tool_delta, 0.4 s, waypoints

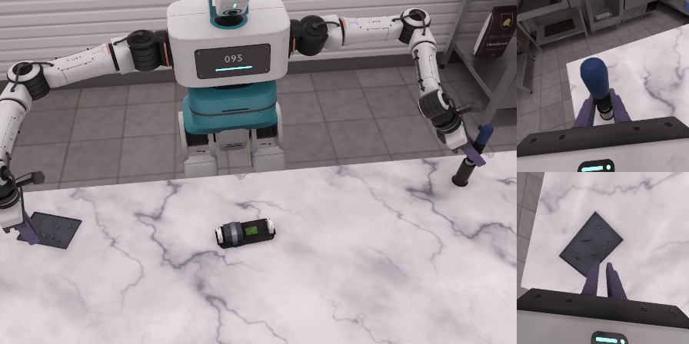R -600 1015 651, 0 100 1, 39 1 -92, 16. L 647 949 884, 70 71 -7, -11 0 -99, 31. Base. Camera 1821, 0 76 66, 100 0 0

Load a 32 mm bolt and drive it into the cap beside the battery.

R509475505500501596495 L500501500500500500469 B500500500
